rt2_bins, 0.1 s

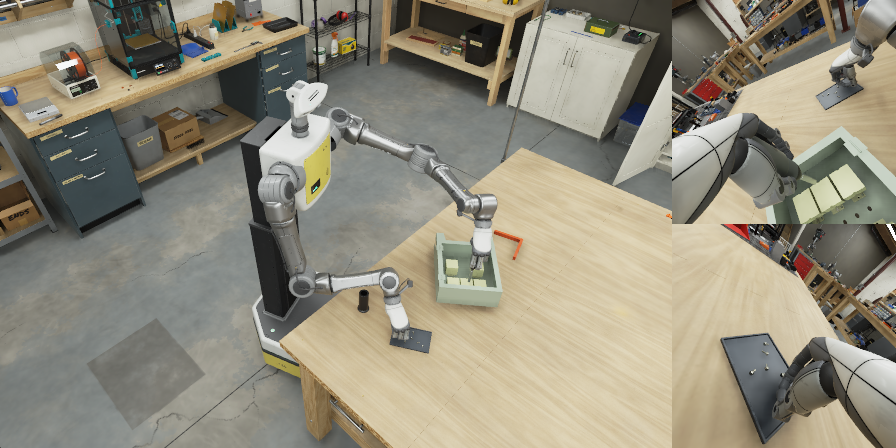R 604 -296 11, 0 0 -100, 67 -75 0, 0, tips 19 44 122, 20 56 123, 7 48 68, -11 46 61. L 781 11 201, 1 9 -100, -34 94 8, 22, tips 15 -31 133, 27 -69 134, 7 -69 134, -11 -46 61. Base. Camera 844 -1337 1554, -32 66 -68, 91 42 -1

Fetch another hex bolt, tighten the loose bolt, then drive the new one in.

0 128 128 128 128 128 128 255 128 128 128 128 128 128 128 128 128 128 128 128 129 126 120 128 129 133 239 128 128 128 128 128 128 128 128 128 128 128 128 128 128 128
